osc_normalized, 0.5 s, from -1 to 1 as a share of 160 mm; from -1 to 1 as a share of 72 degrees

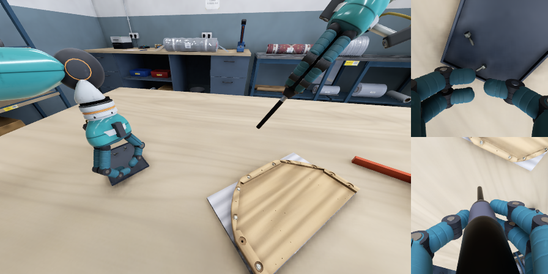R 534 -112 219, -4 43 -90, -92 33 20, 18, tips 0 -17 144, 12 20 146, -12 17 146. L 388 262 18, -13 -17 -98, 97 -21 -9, 8, tips 0 13 130, 12 -12 130, -12 -13 130. Base. Head 12 36. Camera 194 18 298, 79 16 -59, 20 -98 0

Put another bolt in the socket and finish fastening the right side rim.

[0.000, 0.000, 0.000, 0.000, 0.000, 0.000, 0.94, 0.000, 0.000, 0.000, 0.000, 0.000, 0.000, 0.000, 0.000, 0.000, 0.012, 0.016, -0.096, 0.007, 0.003, 0.000, 0.88, 0.000, 0.000, 0.000, 0.000, 0.000, 0.000, 0.000, 0.000, 0.000, 0.000, 0.000, 0.000, 0.000, 0.000]
